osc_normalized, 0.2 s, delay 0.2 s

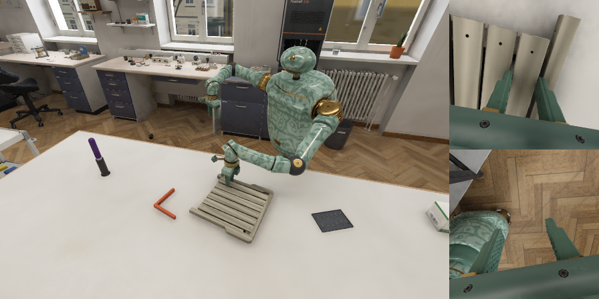R 412 -391 151, 0 0 -100, 17 -98 0, 58. L 572 129 40, 3 -3 -100, -83 -55 -1, 33. Base. Camera 977 821 823, -39 -71 -58, -88 47 0

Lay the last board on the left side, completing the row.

[0.000, 0.000, 0.000, 0.000, 0.000, 0.000, -0.05, 0.002, 0.000, 0.003, 0.002, 0.003, -0.004, 0.14, 0.000, 0.000, 0.000]
